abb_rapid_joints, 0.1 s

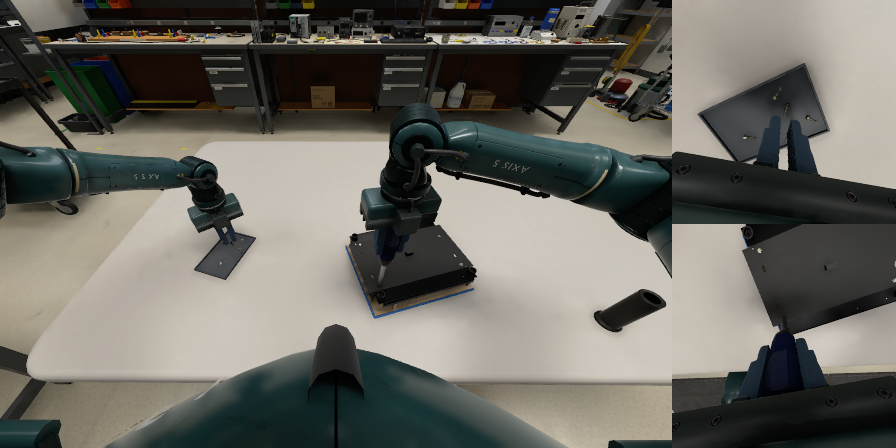R joints 85 34 -80 114 -91 98 70, 391 -97 953, 0 0 -100, 17 -99 0, 29. L joints 96 37 -127 72 -73 60 63, 546 295 800, 0 0 -100, 57 -82 0, 10. Torso joints 361. Base. Head 0 45. Camera 110 0 1291, 71 0 -71, 0 -100 0
T_ROB_R: MoveAbsJ [85.5,33.7,-80.1,113.7,-90.7,98.3,70.0], vmax, fine, tool0;
T_ROB_R: g_MoveTo 28.7;
T_ROB_L: MoveAbsJ [96.3,37.3,-127.5,71.7,-72.7,60.3,62.9], vmax, fine, tool0;
T_ROB_L: g_MoveTo 10.3;
Set_torso [360.6];
Set_base [0.0,0.0,0.0];
Set_head [0.0,45.0];

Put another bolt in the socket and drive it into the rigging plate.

T_ROB_R: MoveAbsJ [84.9,34.0,-80.5,113.7,-91.0,97.9,69.8], vmax, fine, tool0;
T_ROB_R: g_MoveTo 0.2;
T_ROB_L: MoveAbsJ [96.3,37.2,-127.4,71.6,-72.6,60.4,62.8], vmax, fine, tool0;
Set_base [0.0,-0.1,0.0];
Set_head [0.1,45.0];
